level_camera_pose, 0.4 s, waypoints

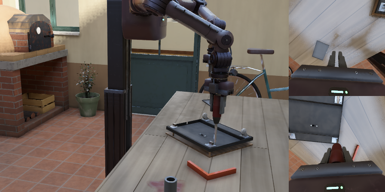R 300 408 1320, 0 100 1, 68 0 -73, 35. L 397 389 1946, 0 100 0, -84 0 -55, 9. Base. Camera 1367, 0 26 97, 100 -1 0
R575602580500600501568500427035 L599597737500600500416500445009 B500500500

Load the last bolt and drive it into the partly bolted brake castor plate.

R575603580500600501569501427000 L599597737500600500416500445010
